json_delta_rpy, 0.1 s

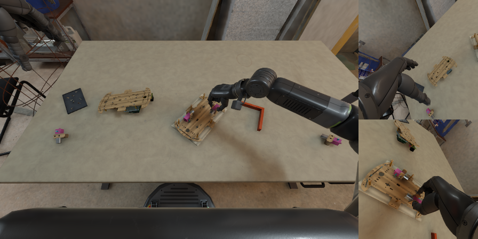R 468 -160 84, 0 0 -100, 64 77 0, 10, tips 16 30 124, 15 65 125, 6 45 63, -10 43 56, -22 42 51. L 412 329 387, 0 0 -100, -98 17 0, 96, tips 15 12 123, 21 -106 124, 4 -106 125, -13 -107 122, -28 -104 102. Base. Head 0 55. Camera 91 1 586, 53 0 -85, 0 -100 0

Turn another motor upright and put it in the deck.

{"right": {"grip": 0.00, "thumb": {"thumb_x": -1.0, "thumb_y": 0.2, "thumb_z": 0.6}}}
